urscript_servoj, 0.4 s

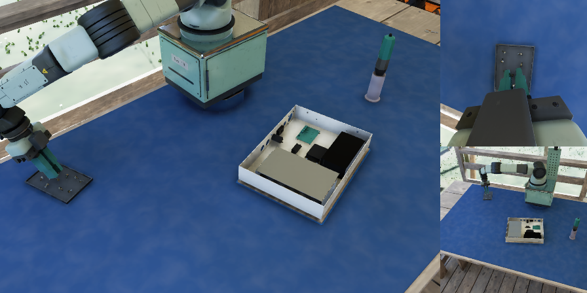R joints 68 83 -54 72 -105 -83 13, 23 -565 46, 35 23 -91, 54 -84 0, 12. Camera 876 -760 830, -55 49 -68, 67 74 0
servoj([1.1916, 1.4440, -0.9409, 1.2513, -1.8245, -1.4533, 0.2311])
rq_move(222)

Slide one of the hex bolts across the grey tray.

servoj([1.1703, 1.4055, -0.9222, 1.3899, -1.7237, -1.3848, 0.3613])
